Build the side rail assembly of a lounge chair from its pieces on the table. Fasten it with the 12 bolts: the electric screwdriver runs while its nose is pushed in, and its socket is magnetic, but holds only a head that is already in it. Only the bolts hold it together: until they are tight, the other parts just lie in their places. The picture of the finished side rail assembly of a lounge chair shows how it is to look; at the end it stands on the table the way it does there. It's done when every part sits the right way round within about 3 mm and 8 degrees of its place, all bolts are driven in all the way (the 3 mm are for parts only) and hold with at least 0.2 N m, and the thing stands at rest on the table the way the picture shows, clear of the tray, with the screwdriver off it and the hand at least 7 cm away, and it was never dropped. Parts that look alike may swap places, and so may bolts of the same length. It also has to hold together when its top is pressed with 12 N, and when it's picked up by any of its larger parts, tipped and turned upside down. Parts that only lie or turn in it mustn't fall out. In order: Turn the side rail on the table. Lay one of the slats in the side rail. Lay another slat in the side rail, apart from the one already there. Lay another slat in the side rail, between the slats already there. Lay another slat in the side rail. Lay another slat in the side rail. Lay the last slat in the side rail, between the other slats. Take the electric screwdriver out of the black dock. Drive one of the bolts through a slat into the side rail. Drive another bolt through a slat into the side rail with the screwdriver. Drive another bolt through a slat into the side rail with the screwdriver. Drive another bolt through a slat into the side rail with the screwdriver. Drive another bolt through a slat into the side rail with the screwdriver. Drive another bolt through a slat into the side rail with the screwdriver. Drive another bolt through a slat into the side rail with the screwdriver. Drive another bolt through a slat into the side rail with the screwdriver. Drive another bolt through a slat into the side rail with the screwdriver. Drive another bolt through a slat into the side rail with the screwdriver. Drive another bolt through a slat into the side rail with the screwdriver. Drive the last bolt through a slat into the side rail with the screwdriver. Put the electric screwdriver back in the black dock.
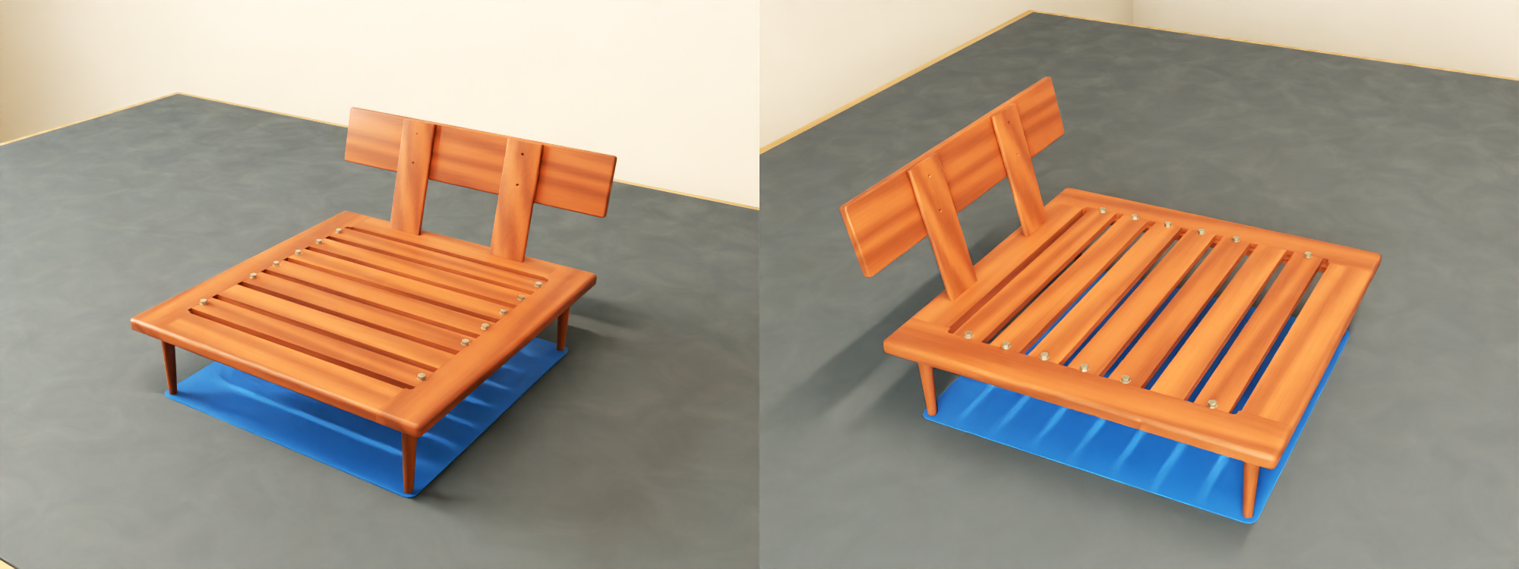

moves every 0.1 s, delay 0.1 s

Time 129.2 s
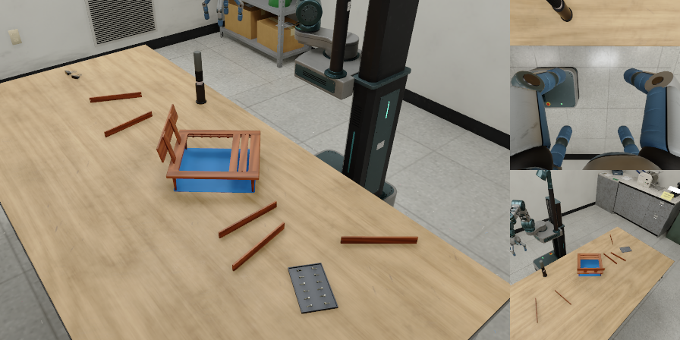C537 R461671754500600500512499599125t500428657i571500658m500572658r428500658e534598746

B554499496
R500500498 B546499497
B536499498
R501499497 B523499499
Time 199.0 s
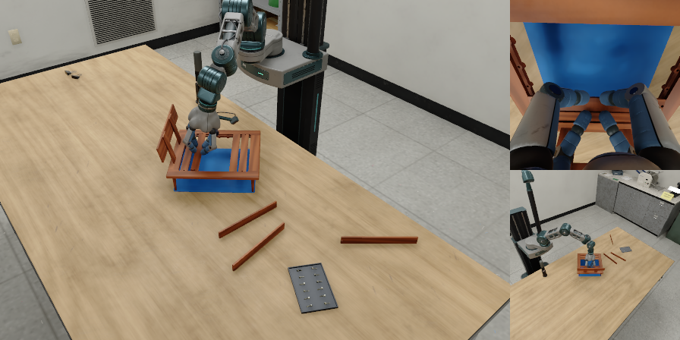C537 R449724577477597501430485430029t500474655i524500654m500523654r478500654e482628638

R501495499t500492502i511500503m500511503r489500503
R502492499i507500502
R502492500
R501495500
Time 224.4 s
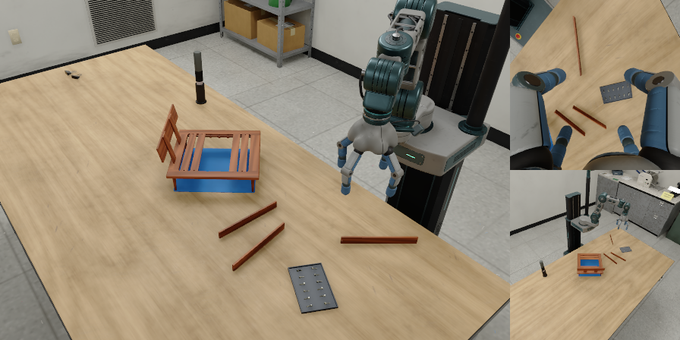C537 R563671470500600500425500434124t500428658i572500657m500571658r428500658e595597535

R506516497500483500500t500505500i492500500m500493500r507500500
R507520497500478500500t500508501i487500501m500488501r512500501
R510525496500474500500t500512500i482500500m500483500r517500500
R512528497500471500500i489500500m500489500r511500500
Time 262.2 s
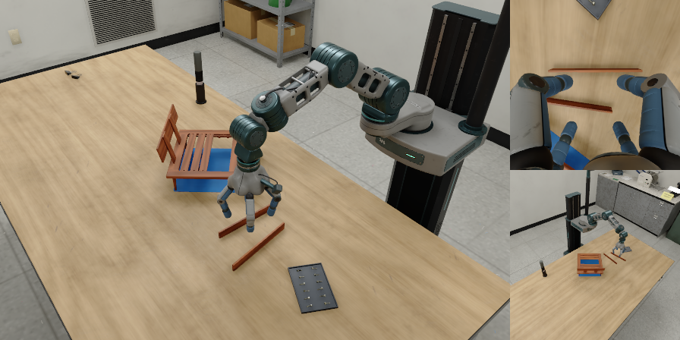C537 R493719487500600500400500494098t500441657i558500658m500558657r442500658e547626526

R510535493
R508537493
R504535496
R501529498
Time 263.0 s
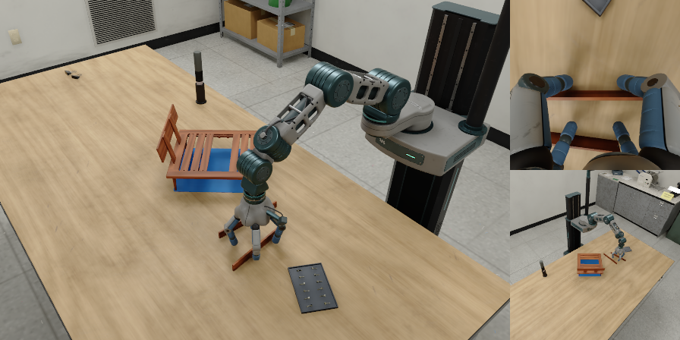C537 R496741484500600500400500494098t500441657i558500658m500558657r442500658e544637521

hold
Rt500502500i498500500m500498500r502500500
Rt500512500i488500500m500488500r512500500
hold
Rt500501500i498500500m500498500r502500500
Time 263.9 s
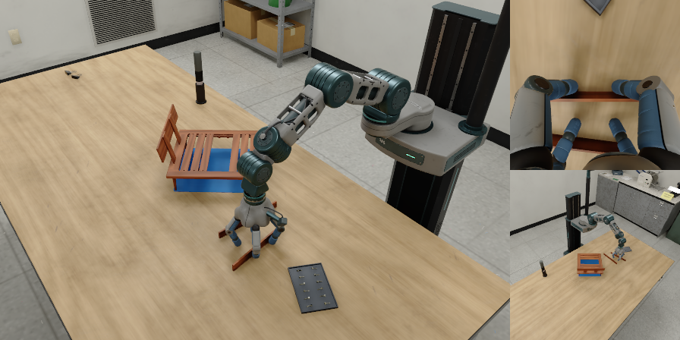C537 R496741484500600500400500494066t500456656i542500656m500542656r458500656e544637521

Rt500499502i502500502m500502502r498500502
Rt500498502i503500503m500504503r496500503
Rt500501500i498500501m500499501r501500501
Rt500501500i503500501m500503501r497500501
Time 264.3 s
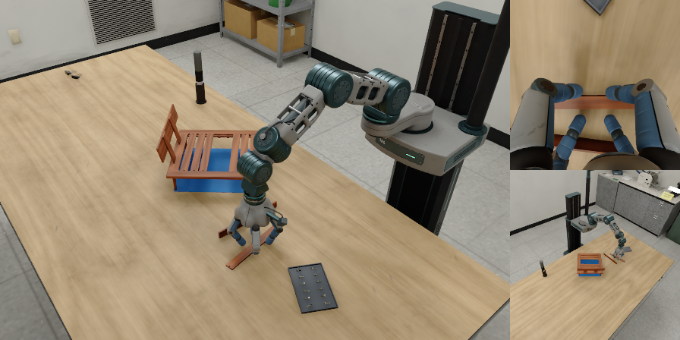C537 R496741484500600500400500494057t500461657i536500657m500537657r463500657e544637521

Rm500503501
hold
hold
hold
Rt500496500i504500500m500504500r496500500
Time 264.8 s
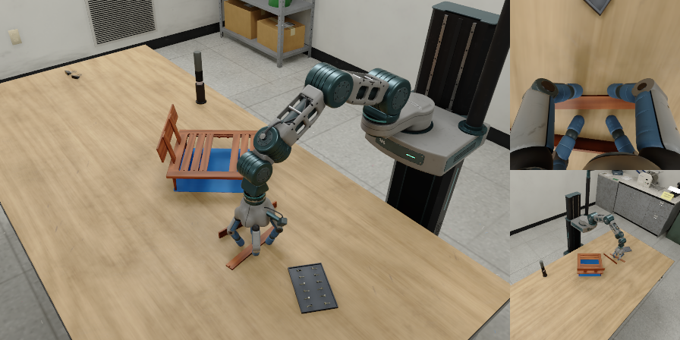C537 R496741484500600500400500494059t500461657i539500657m500539657r461500657e544637521

R500501500
R500502500r496500500
R500503500m500502500
R500503500
R500504500
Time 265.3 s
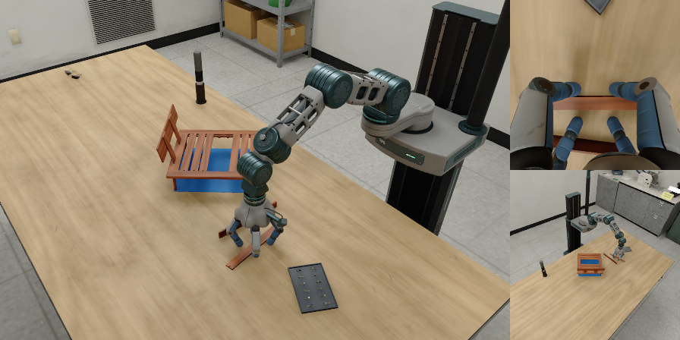C537 R496742484500600500400500494067t500457657i543500657m500543657r457500657e544637521

R500504500
hold
Rt500503500i497500500m500498500r503500500
Rt500504500i496500500m500496500r504500500
Rt500508500i492500500m500492500r508500500
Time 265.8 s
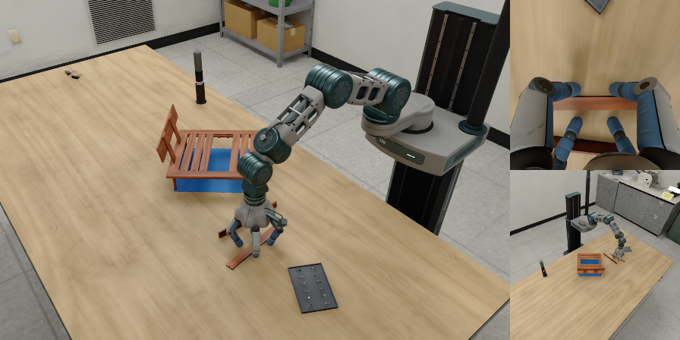C537 R496742484500600500400500494065t500458657i542500657m500542657r457500657e544637521

Rt500505500i495500500m500495500r505500500
Rt500504499i493500498m500492498r507500498
Rt500508498i488500497m500485496r513500497
R501503501t500510497i485500496m500482495r515500496
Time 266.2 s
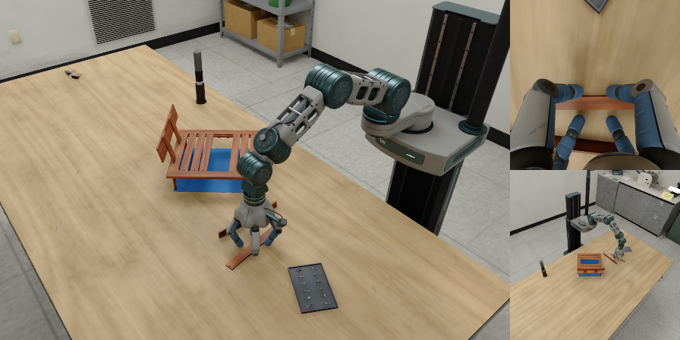C537 R496742484500600500400500494057t500463657i536500656m500539657r464500656e544637521

Rr512500496
R499502501t500507498i491500497m500491497r509500497
Rt500506499i494500498m500494498r506500498
Rm500495499
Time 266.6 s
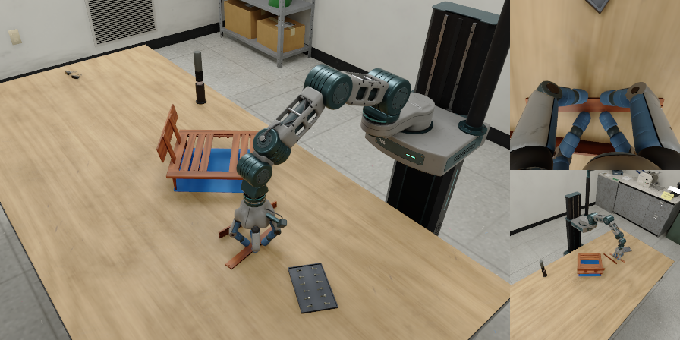C537 R496742484500600500400500494031t500473654i524500653m500523653r477500653e544638521

R500502500
hold
R500503500
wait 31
R500498500
R500490501
R495480506500499501500
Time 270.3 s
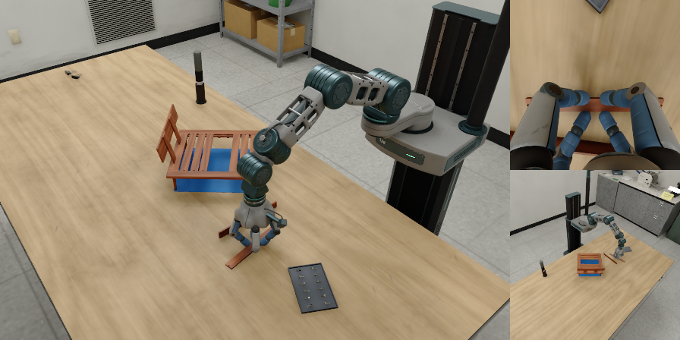C537 R496742484500600500400500494028t500476654i524500654m500522653r478500653e544636521

R488472513499497501500
R481469520499494501500
R476467527499493502500
R475467532498492503500
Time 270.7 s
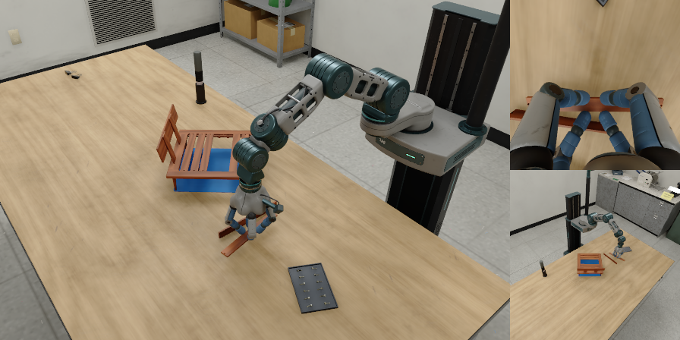C537 R491730491498600499401498488028t500476654i524500654m500522653r478500653e544629528

R475469536498491503500
R474472539499490503500
R474475541500490504500
R476478544500491504500
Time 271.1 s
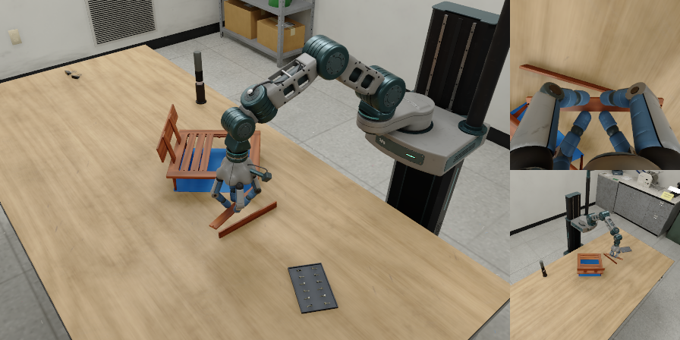C537 R481719504494600496403494477028t500476654i524500654m500522653r478500653e542623538

R479481546500491504500
R481487548501490504500
R482492549502489505500
R483497550502490505500
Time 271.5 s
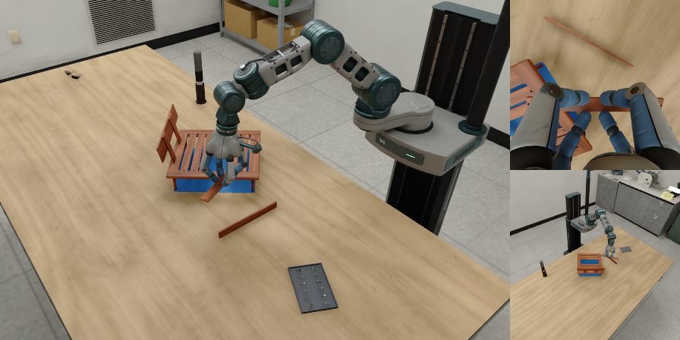C537 R472711523489599495408488463028t500476654i524500654m500522653r478500653e541618550

R484500551503490505500
R487502552503490504500
R490501551503490504500
R494503551504490505500
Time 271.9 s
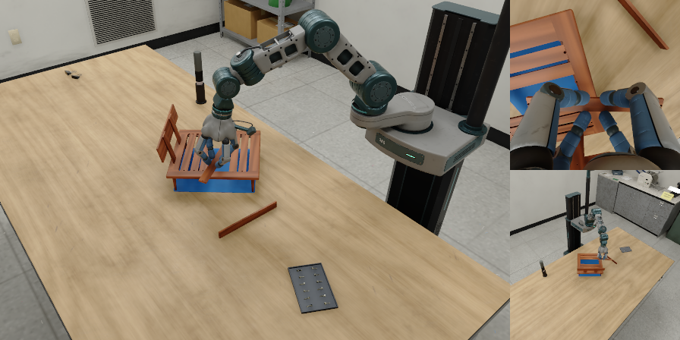C537 R465710544483598496416483449028t500476654i524500654m500522653r478500653e540615561

R498506551505491505500
R501510547504492504500
R501513541504493503500
R501515531503494502500
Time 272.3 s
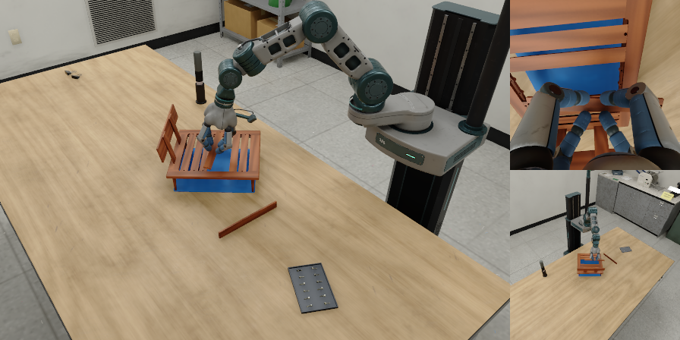C537 R464714567476597499426481436028t500476654i524500654m500522653r478500653e540612574

R501516520503496501500
R501514511502498501500
R501512504
R500508501
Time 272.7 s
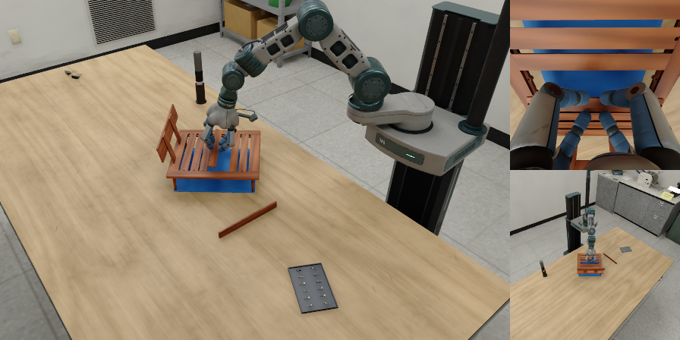C537 R464719575475597501429482431028t500476654i524500654m500522653r478500653e539614576

R500503500
hold
hold
hold
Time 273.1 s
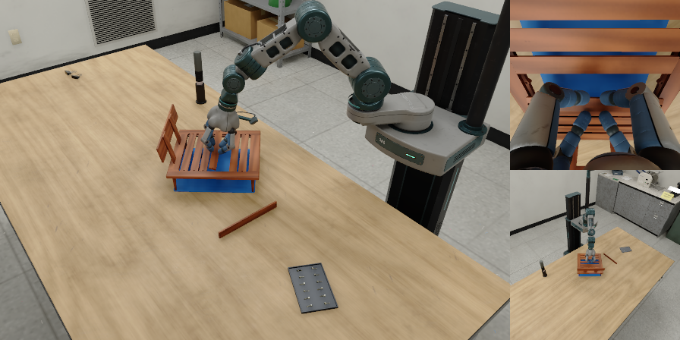C537 R464721575474597501429482431028t500476654i524500654m500522653r478500653e538614576

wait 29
R500500500499500500500
R500500500499499499500
R500500500498499498500
R500501499
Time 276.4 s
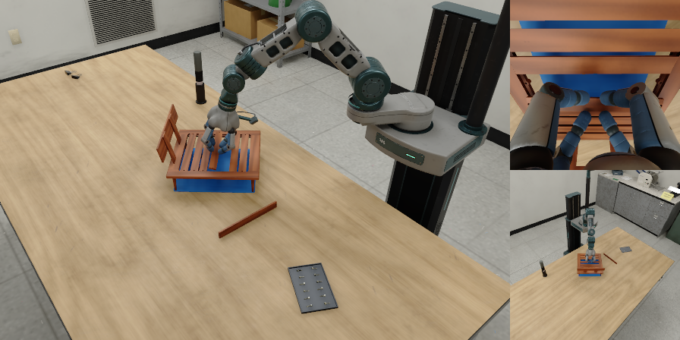C537 R464721575475597500429482431028t500476654i524500654m500522653r478500653e538614577

R500503500499500499500
R500503500
R500503501499500500500
R500502502
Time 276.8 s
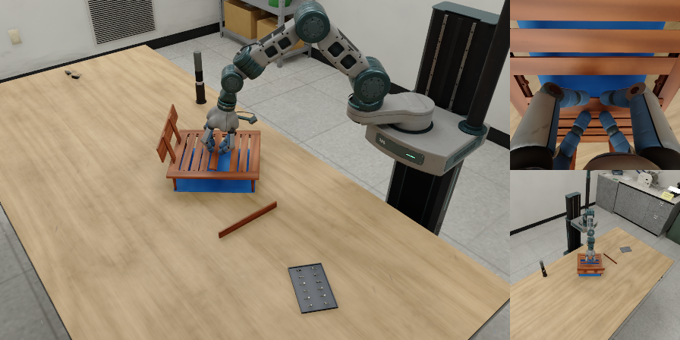C537 R464722575477597499430482431028t500476654i524500654m500522653r478500653e537615577

R501501503
hold
R500500501
R500501501501500500500
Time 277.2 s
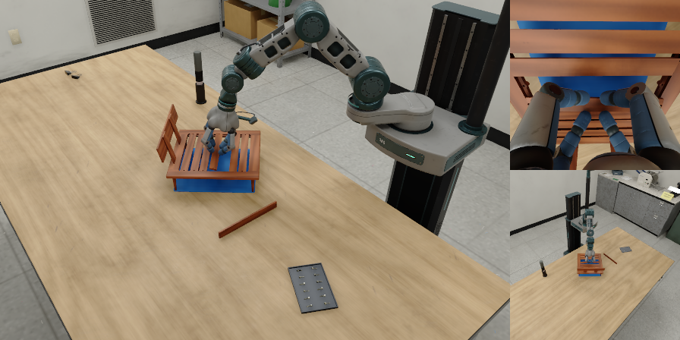C537 R464723576476597498430482431028t500476654i524500654m500522653r478500653e537615578

R501502500502500500500
R501502499503500500500
R500502499
hold
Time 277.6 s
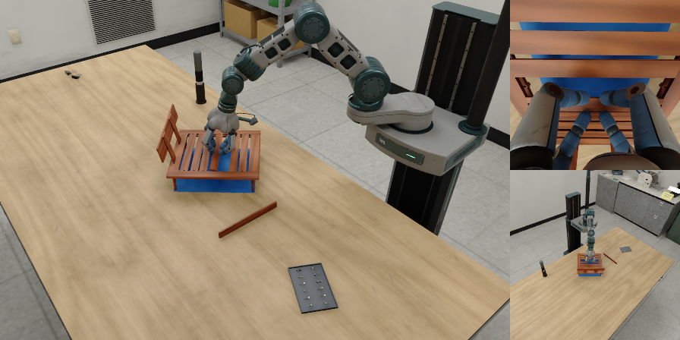C537 R464724576477597501430484431028t500476654i524500654m500522653r478500653e537616577

R500500499
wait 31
Rt500501500m500497499r502500500
Rt500498502i500500501m500501501r498500502
R500499500t500493503i506500503m500508503r492500504
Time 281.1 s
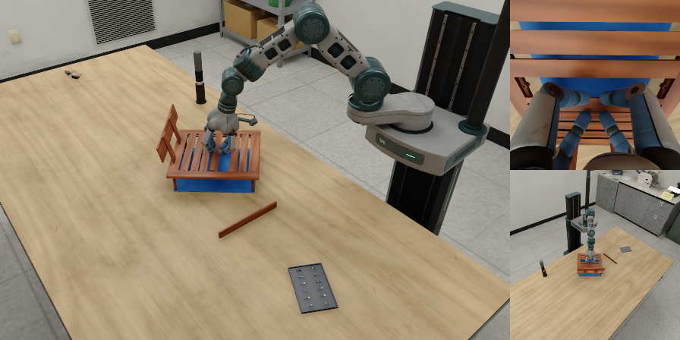C537 R464724576476597501430484431028t500476654i524500654m500522654r478500653e537616576

R500498500t500492503i509500504m500511504r489500504
R501495501t500491502i511500503m500512503r488500503
R502493501
R503493501
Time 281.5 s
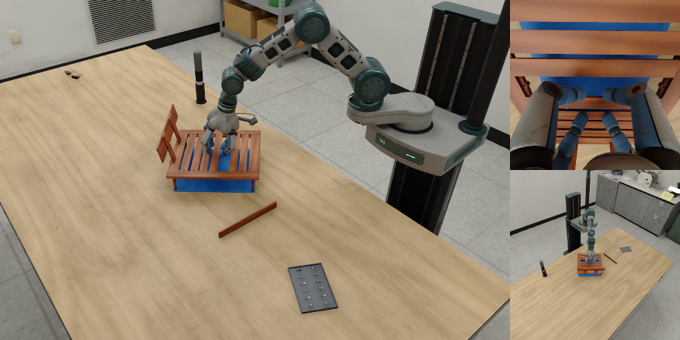C537 R465722575476597501430484431048t500466657i533500657m500533657r467500657e538615576

hold
hold
hold
hold
hold
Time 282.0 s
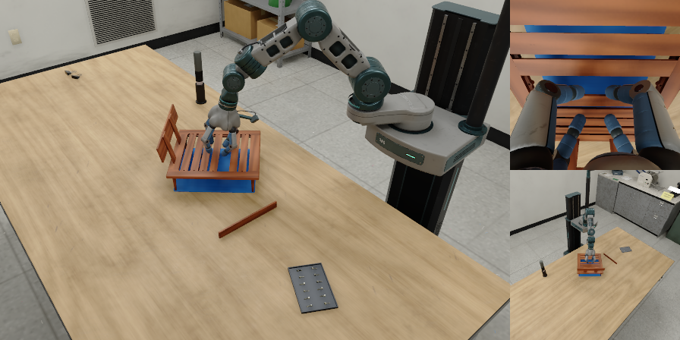C537 R465721576476597501430484431052t500464658i535500658m500536657r465500657e538614577

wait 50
R500497499
R501490497500502500500
R503483490500505499500t500494500i506500500m500506500r494500500
R505481476499511497500
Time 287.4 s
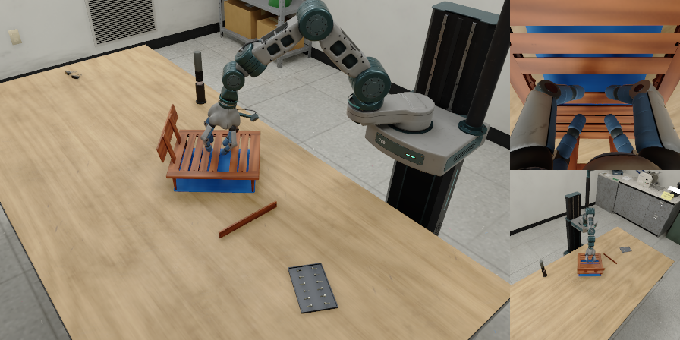C537 R466717574477597502427484433054t500463658i536500658m500537657r464500657e540613575

R507484462498517495500t500492500i508500500m500508500r492500500
R511490452497522494500t500490500i511500500m500511500r489500500
R515495447497524494500t500493500i508500500m500508500r492500500
R518497445497524494500t500486500i515500500m500514500r486500500
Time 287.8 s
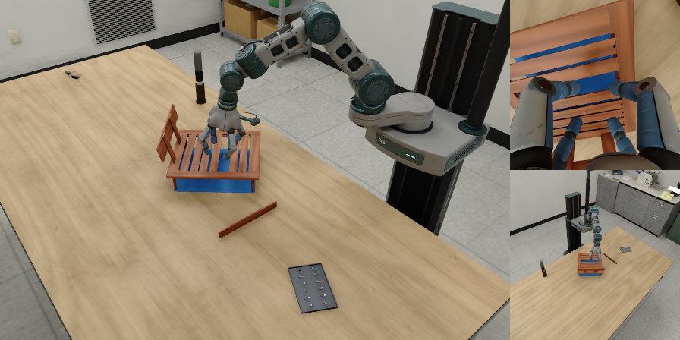C537 R469712559484599503412487454074t500453658i546500658m500546658r454500658e542612567

R519499445497523494500m500511500r489500500
R520501447497522494500
R520503450497520495500
R518503455497518496500
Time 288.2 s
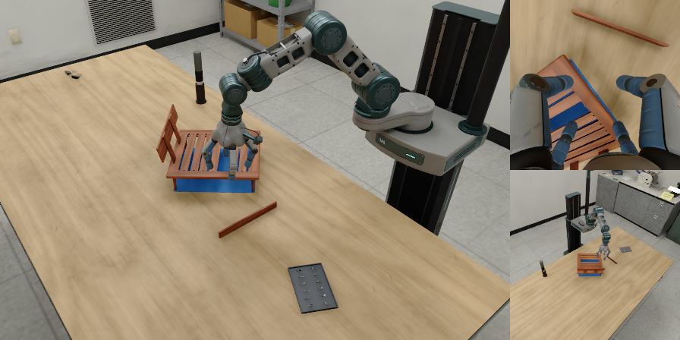C537 R479713533494600503401494489097t500442658i558500658m500558658r442500658e544615551

R516503461498515496500
R513503469498512496500
R510503476498509497500
R507501484498506498500
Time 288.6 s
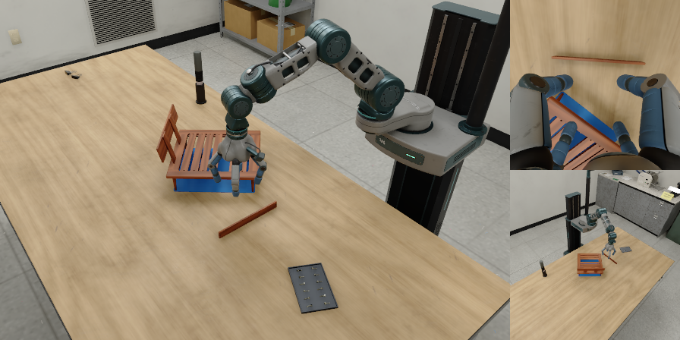C537 R484714519499600501400499508098t500441658i559500658m500558658r442500658e545617544

R505500490499504499500
R502500495
hold
hold
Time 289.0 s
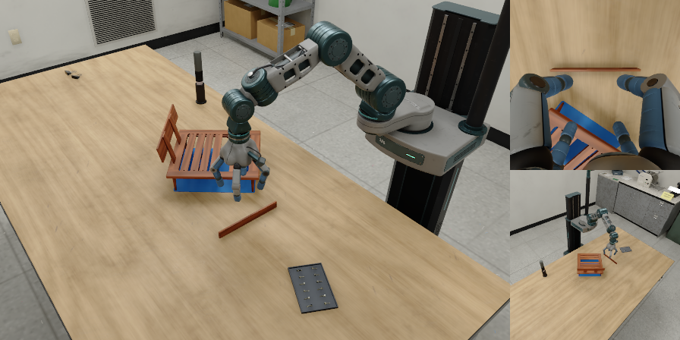C537 R486714516500600500401500512098t500441658i559500658m500558658r442500658e545617543

hold
hold
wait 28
R500501500
R501507499
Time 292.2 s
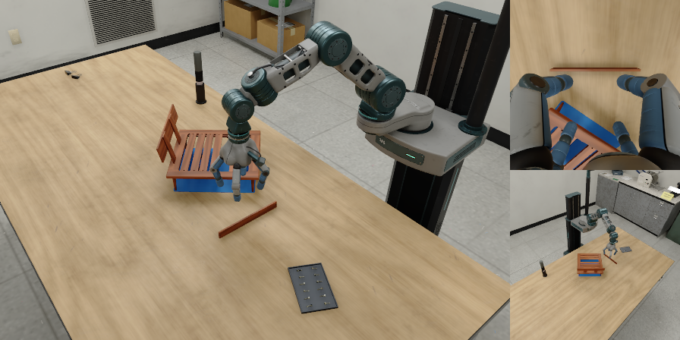C537 R486714517500600500401500512098t500441658i559500658m500558658r442500658e545617543

R503515497
R505524494
R507530493
R507535494
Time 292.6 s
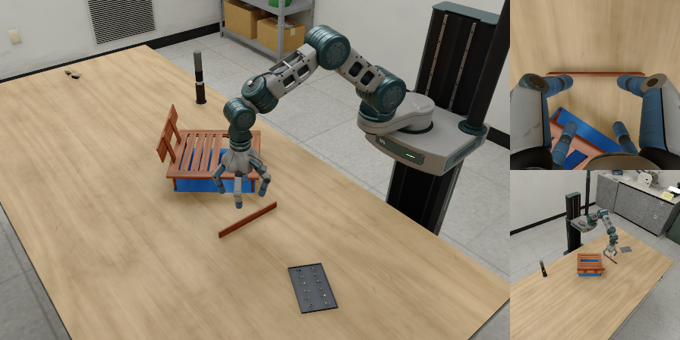C537 R487723515501600500401501512098t500441658i559500658m500558658r442500658e543620540

R507538495
R505534497
R503527499
R500519500
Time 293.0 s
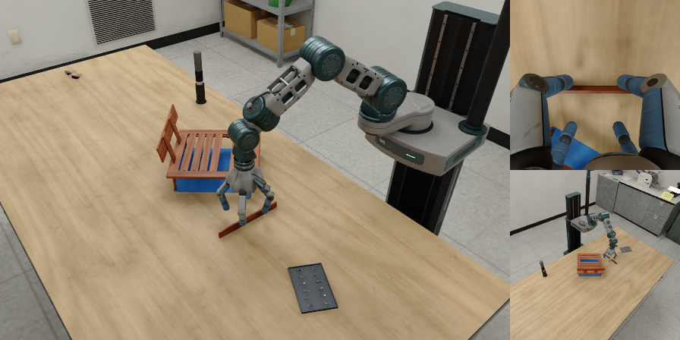C537 R490736513501600501401501512098t500441658i559500658m500558658r442500658e541625538

R499514500
hold
R500502500
R500500500
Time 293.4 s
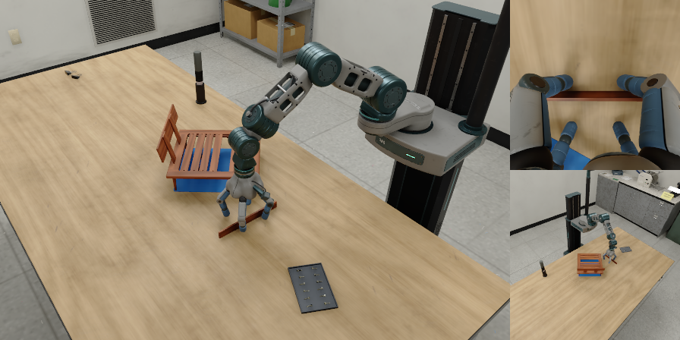C537 R489741513500600500401500512098t500441658i559500658m500558658r442500658e539629537

Rt500505500i495500500m500495500r505500500
Rt500512500i488500500m500488500r512500500
Rt500512500m500488500r512500500
Rt500502499i496500499m500496499r504500499
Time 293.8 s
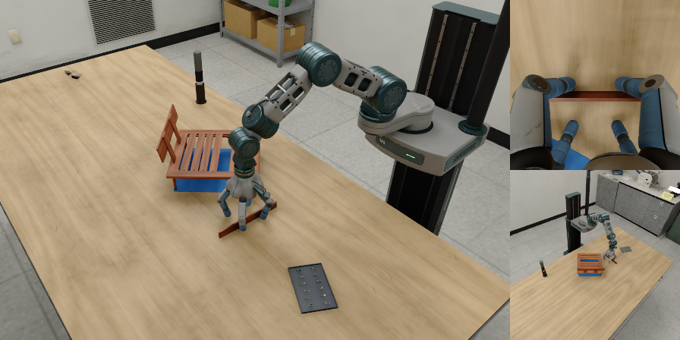C537 R489741513500600500401500512079t500451658i550500658m500549658r451500658e539629537

Rt500506498i490500498m500491498r509500498
Rt500510498i485500497m500485497r515500497
Rt500513498i483500497m500483497r517500497
Rt500498501i503500501m500503501r497500501
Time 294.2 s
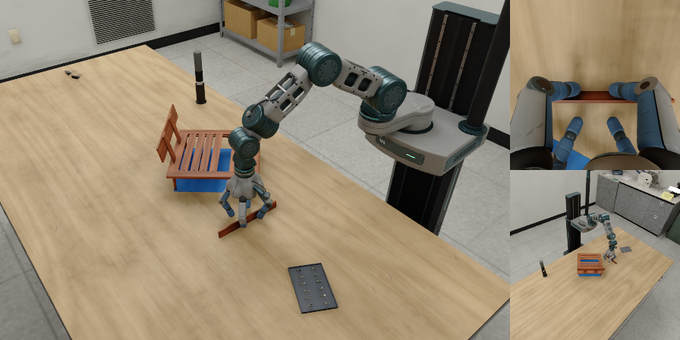C537 R489741513500600500401500512057t500461656i537500655m500536655r464500655e539629537

hold
hold
Rm500505501r495500501
hold
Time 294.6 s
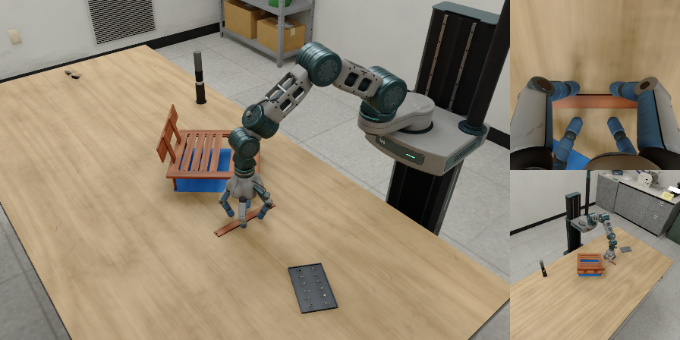C537 R489741513500600500401500512072t500454657i545500657m500545657r455500657e539629537

Rt500504500i495500500m500496500r504500500
Ri495500500
Rt500504500
Ri498500500
Rt500505499i493500498m500492498r508500498
Rt500509498i487500497m500487497r513500497
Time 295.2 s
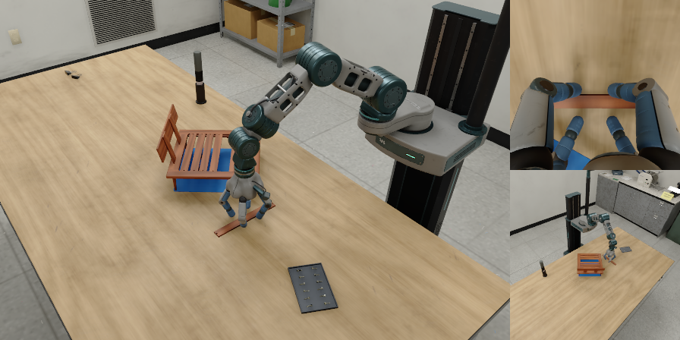C537 R489741513500600500401500512063t500459657i540500657m500541657r459500657e539629537

Rt500510497i485500495m500484495r515500495
Rt500498501i505500501m500504501r496500501
Rt500494502i510500503m500509503r491500503
hold
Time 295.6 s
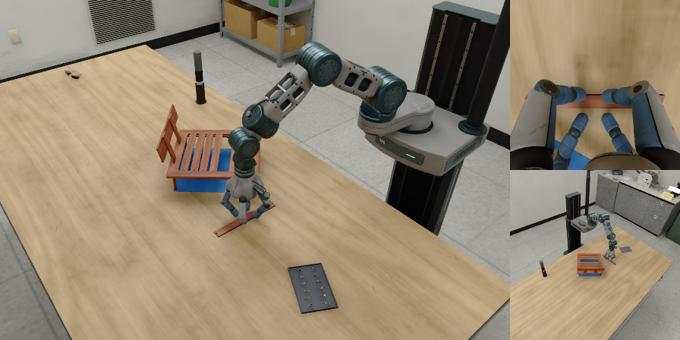C537 R489741513500600500401500512048t500465656i532500655m500532655r468500655e539629537

hold
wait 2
Rt500496500i504500500m500505500r495500500
R500501500
R500502500
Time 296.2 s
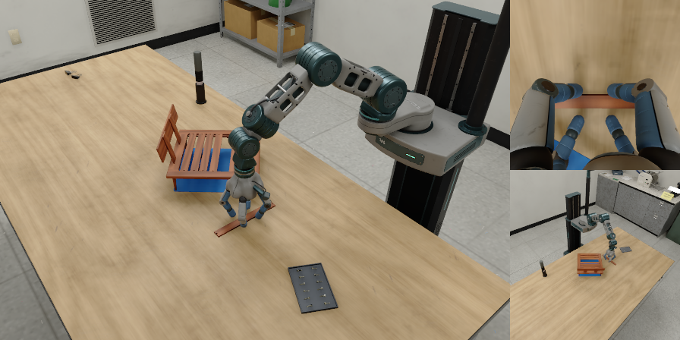C537 R489741513500600500401500512063t500459657i541500658m500541657r459500657e539629537

R500503500
R500503500t500499500
R500504500i501500500
hold
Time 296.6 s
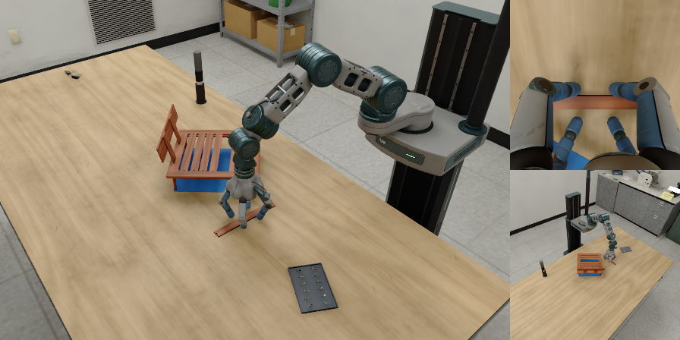C537 R489742513500600500401500511068t500457657i543500657m500543657r456500657e538629537

hold
Rt500504500i496500500m500496500r505500500
R500503500
Rt500512500i489500500m500489500r512500500
Rt500502499i496500499m500496499r504500499
Rt500506498i488500497m500490497r512500497
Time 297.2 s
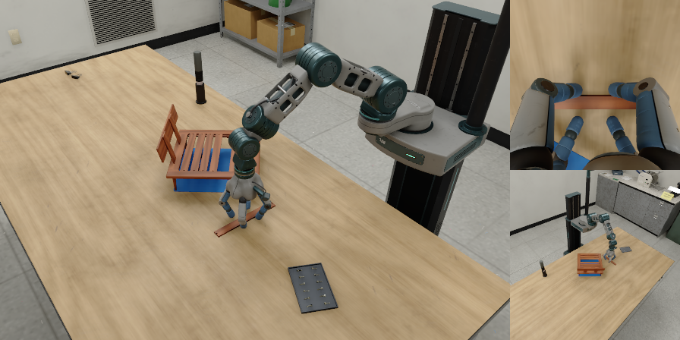C537 R489742513500600500401500511054t500464657i540500658m500537657r461500658e538630537

Rt500509497i482500494m500485495r518500494
Ri482500495m500485496
R500501501
Rt500505499i493500499m500494499r506500499
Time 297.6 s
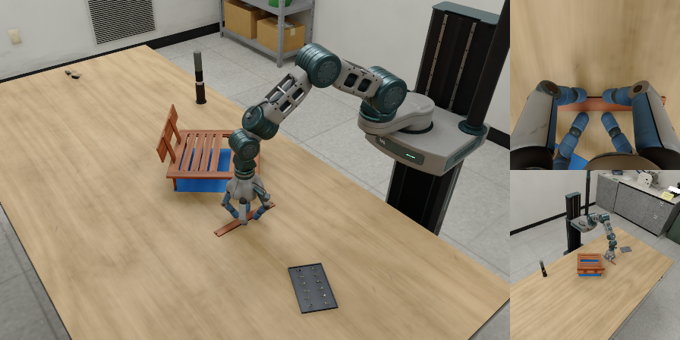C537 R489742513500600500401500511032t500473654i524500653m500524653r477500653e538630537

R500502501i494500499m500496499
R500503500
R500504500t500500501i496500499m500498500r503500500
Rt500498501i499500500m500501500r499500500
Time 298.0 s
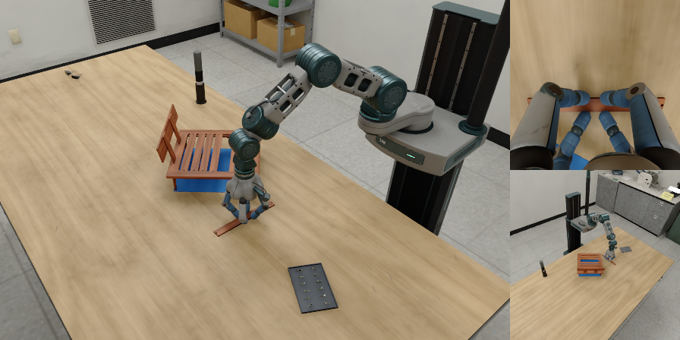C537 R489742513500600500401500511028t500476654i524500654m500522654r477500654e538630537

R500503500t500496502i502500502m500504502r497500502
Rt500498501i499500501m500501501r499500501
R500503501t500502499i495500498m500496498r504500498
Ri494500498m500494498r506500498
Rt500503499
Rr505500498
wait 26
R500499500
R501493500
R500482501500500500500i494500497
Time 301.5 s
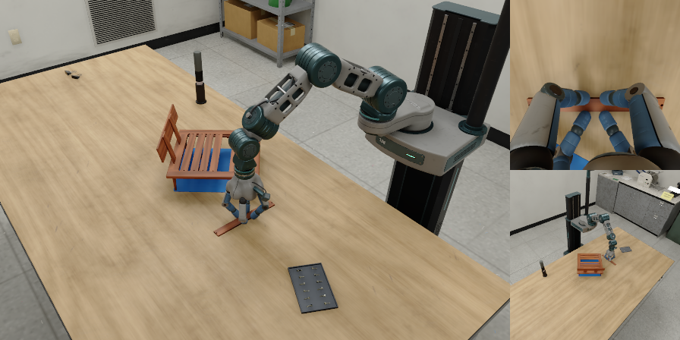C537 R489742513500600500401500511027t500476654i524500655m500522654r478500654e539629537

R497470504500498500500
R494461509500496500500
R492456514500494500500
R490456520500492500500
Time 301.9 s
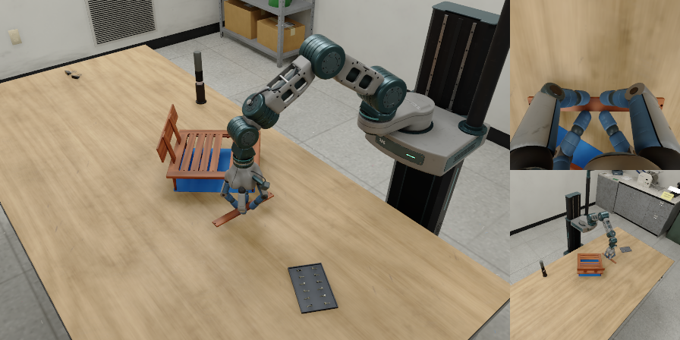C537 R488731515500600500400500508028t500476654i524500654m500522654r478500654e541623539

R488459526500490499500
R485468533501486499500
R484480540501483500500
R484490546500482500500
